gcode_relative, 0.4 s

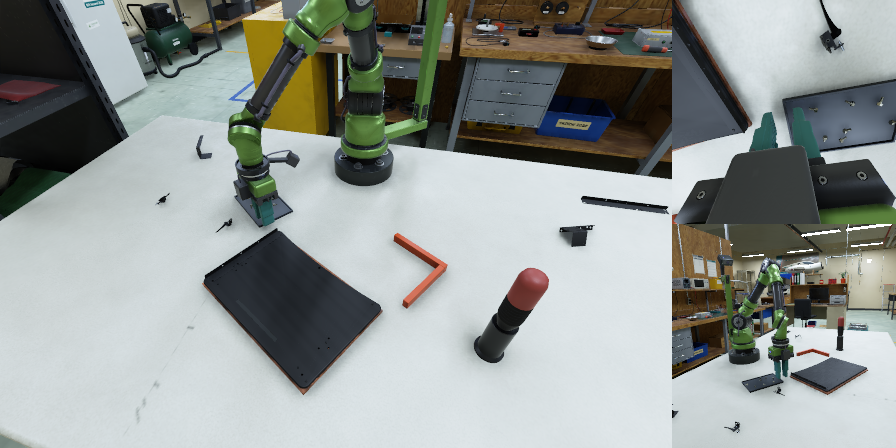R 86 -331 30, 0 0 -100, -99 -14 0, 23. Camera 678 -441 542, -65 33 -69, 47 88 -2

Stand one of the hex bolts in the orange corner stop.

G91 G1 X-44.7 Y3.3 Z11.7 A2.2 B0.3 C-12.2 S22.9
